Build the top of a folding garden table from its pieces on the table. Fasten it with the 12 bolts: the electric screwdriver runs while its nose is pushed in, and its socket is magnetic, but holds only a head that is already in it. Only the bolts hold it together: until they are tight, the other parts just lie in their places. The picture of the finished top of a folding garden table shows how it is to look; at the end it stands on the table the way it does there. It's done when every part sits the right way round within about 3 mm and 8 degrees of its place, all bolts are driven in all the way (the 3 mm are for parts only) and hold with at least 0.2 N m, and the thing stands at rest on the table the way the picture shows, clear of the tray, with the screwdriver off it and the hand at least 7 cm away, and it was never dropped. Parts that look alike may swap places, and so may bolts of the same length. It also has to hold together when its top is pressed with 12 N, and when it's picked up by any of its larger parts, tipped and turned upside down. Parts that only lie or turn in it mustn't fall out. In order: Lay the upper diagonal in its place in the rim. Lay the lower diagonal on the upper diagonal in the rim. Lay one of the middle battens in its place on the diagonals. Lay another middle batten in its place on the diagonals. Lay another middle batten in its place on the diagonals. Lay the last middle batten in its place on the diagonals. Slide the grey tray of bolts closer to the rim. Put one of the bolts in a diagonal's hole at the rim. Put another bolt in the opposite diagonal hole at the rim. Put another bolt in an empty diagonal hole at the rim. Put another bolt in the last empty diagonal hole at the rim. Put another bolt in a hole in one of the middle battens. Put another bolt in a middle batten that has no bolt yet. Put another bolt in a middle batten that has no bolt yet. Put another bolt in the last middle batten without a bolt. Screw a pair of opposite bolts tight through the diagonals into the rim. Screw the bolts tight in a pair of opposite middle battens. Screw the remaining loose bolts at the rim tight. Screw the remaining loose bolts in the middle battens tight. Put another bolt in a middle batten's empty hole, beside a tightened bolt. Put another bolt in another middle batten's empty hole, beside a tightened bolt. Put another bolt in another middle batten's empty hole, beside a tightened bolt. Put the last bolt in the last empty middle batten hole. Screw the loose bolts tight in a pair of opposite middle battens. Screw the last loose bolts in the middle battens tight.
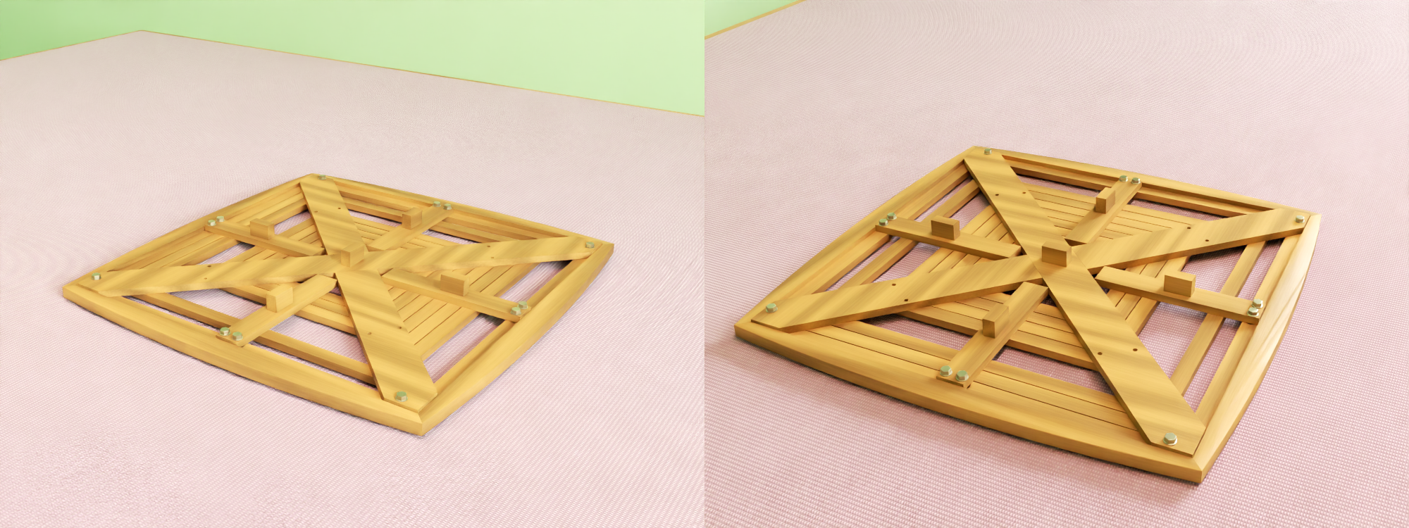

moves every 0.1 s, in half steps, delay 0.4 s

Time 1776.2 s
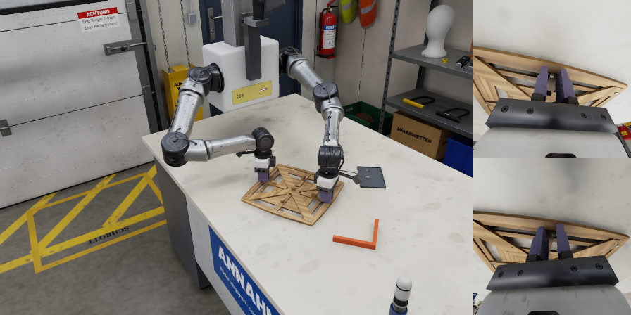C530 R517718577501600500525500597017e435670562 L572719540501600499461499408017e583651617

L500500500500458500500
hold
hold
hold
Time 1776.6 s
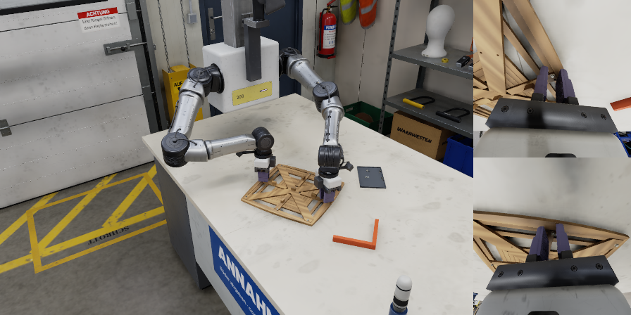C530 R517718577501600500525500597017e435670561 L572719540502600500544499410017e583651617

hold
hold
hold
hold
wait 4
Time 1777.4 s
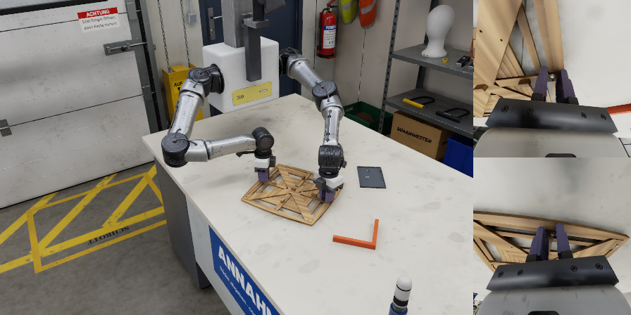C530 R517718577501600500525500597017e435670561 L571719540502600500559499420017e582650617

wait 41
R500498500 L500500500500514500500
R500492500 L500500500500540500500
R498482498 L500502498500542500483
R498472496 L500502498500522502500
R492464488 L500500500
R482458472
R469456458
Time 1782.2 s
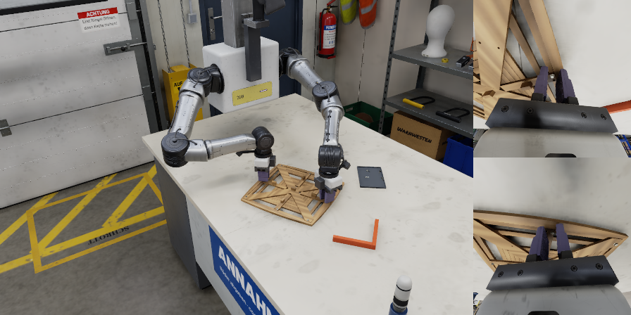C530 R517717577501600500524500597017e435670561 L572719540502600500544499410017e583650617

R459460445500496500500
R453468435500492502500 L498504500
R449474429500490502500 L498510500
R447478427500488500500 L498518502
